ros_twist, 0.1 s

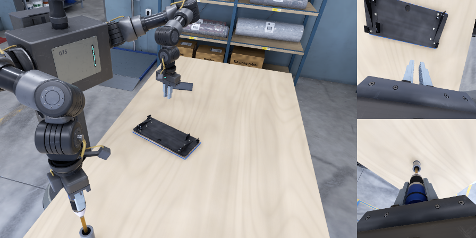R 612 -397 1009, 0 0 -100, 97 -26 0, 35. L 401 270 932, 0 0 -100, -100 0 0, 14. Base. Camera 1031 -601 1575, -44 68 -59, 82 57 6

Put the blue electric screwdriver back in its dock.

right_twist: {linear: {x: 0.004, y: -0.002, z: -0.122}, angular: {x: 0.00, y: 0.00, z: 0.00}}
right_gripper: {position: 0.025}
left_twist: {linear: {x: 0.000, y: 0.000, z: 0.000}, angular: {x: 0.00, y: 0.00, z: 0.00}}
left_gripper: {position: 0.014}
cmd_vel: {linear: {x: 0.000, y: 0.000}, angular: {z: 0.00}}
